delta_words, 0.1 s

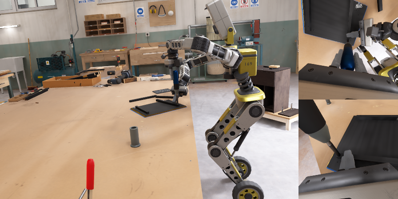R 128 484 1704, -46 57 -68, -83 0 56, 0. L 140 315 1675, 4 100 2, 86 -4 51, 34. Base. Camera 521, -2 26 97, 100 8 0

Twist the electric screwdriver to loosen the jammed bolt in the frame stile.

R right 1 down 22 away 3 tipaway 2 cw 1 tipright 2 L left 1 down 1 tipnear 1 close 34
